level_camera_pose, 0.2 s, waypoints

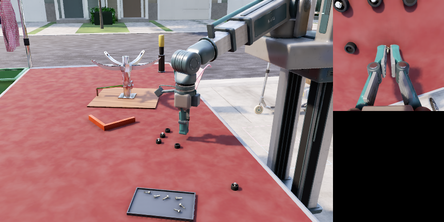R 59 420 913, -1 100 -1, 37 1 93, 6. Base. Camera 456, 0 36 93, 100 0 0
R515605478499600499537501593006 B500500500

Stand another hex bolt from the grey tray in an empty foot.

R517608485499600500534500594000
